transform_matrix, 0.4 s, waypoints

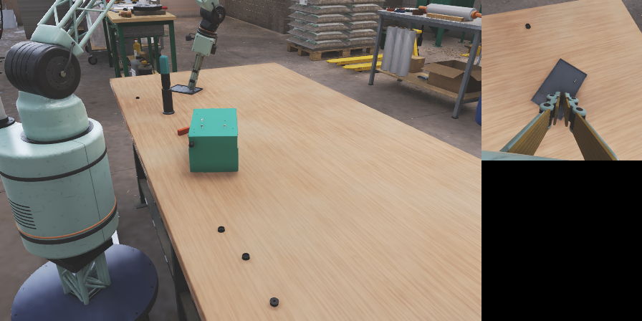R 827 92 30, -13 30 -95, 89 45 2, 10. Base. Camera -607 -960 538, 78 43 -46, 48 -88 0
matrix: -0.429 0.894 -0.130 0.827 0.844 0.448 0.295 0.092 0.322 0.017 -0.947 0.030; gripper: 0.010
base: 0.000 0.000 0.000

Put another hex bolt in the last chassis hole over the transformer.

gripper: 0.007
